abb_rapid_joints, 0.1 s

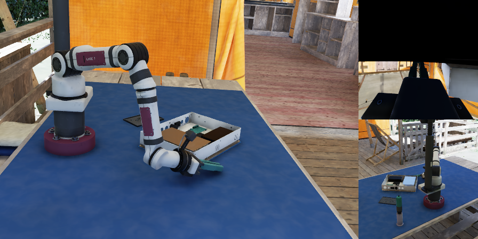R joints 42 70 94 82 77 -3, 496 -150 20, 82 46 -34, -47 88 5, 6. Camera 283 -1167 557, 7 93 -35, 100 -5 8
MoveAbsJ [41.8,70.1,94.3,81.7,77.5,-2.7], vmax, fine, tool0;
g_MoveTo 6.1;

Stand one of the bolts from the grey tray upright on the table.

MoveAbsJ [41.7,70.3,94.2,81.8,77.5,-2.9], vmax, fine, tool0;
g_MoveTo 3.9;
